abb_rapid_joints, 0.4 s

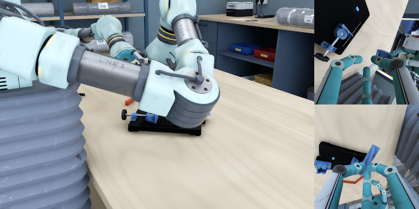R joints 66 29 -48 113 -137 135 68, 422 -82 183, -13 34 -93, -73 60 32, 0, tips 0 -11 144, 5 4 143, -5 4 143. L joints 60 49 -60 123 -106 67 -1, 431 57 166, 8 -76 -64, 65 -44 61, 23, tips 0 20 147, 17 -9 146, -17 -10 146. Torso joints 304. Base. Camera 47 -841 438, 43 84 -34, 89 -46 -1
T_ROB_R: MoveAbsJ [66.0,29.3,-48.1,112.8,-137.4,135.3,68.4], vmax, fine, tool0;
T_ROB_R: g_MoveTo 0.0;
T_ROB_R: Set_thumb [0.0,-10.6,144.4];
T_ROB_R: Set_index [5.4,3.6,142.6];
T_ROB_R: Set_middle [-4.8,4.0,142.9];
T_ROB_L: MoveAbsJ [60.4,48.8,-60.5,122.7,-106.4,66.7,-0.5], vmax, fine, tool0;
T_ROB_L: g_MoveTo 22.9;
T_ROB_L: Set_thumb [0.0,20.0,146.9];
T_ROB_L: Set_index [16.7,-9.4,146.1];
T_ROB_L: Set_middle [-16.7,-9.5,146.5];
Set_torso [303.9];
Set_base [0.0,0.0,0.0];

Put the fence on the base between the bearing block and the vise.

T_ROB_R: MoveAbsJ [64.3,20.0,-42.8,103.9,-139.8,135.1,107.1], vmax, fine, tool0;
T_ROB_R: g_MoveTo 18.6;
T_ROB_R: Set_thumb [0.0,9.9,131.0];
T_ROB_R: Set_index [-17.5,-10.5,122.7];
T_ROB_R: Set_middle [17.9,-10.1,123.1];
T_ROB_L: MoveAbsJ [52.6,53.1,-55.6,124.7,-96.5,54.2,-33.2], vmax, fine, tool0;
T_ROB_L: g_MoveTo 23.2;
T_ROB_L: Set_thumb [0.0,19.3,146.6];
T_ROB_L: Set_index [16.9,-9.6,146.2];
T_ROB_L: Set_middle [-16.9,-9.8,146.6];
Set_torso [303.1];
